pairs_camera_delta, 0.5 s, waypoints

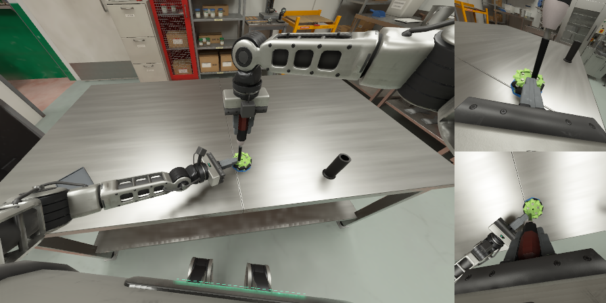R 46 -68 468, 0 64 76, 99 -8 7, 30. L 25 37 583, 85 -24 47, 50 66 -55, 0. Base. Head 5 50. Camera 516, 0 -64 -77

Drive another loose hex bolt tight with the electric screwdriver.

R: position x=+1 y=+4 z=+4 grip=-11 | L: position x=+0 y=+0 z=+0 grip=+1
